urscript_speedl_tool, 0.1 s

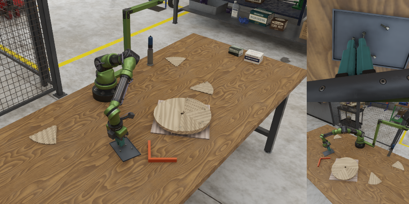R -141 1050 1174, 11 98 19, 75 4 -66, 6. Camera 1079, 1 57 82, 100 -2 0

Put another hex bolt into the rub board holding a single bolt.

speedl(in_tool([-0.037, -0.046, -0.046, -0.32, 0.03, 0.40]), a=5)
rq_move(244)
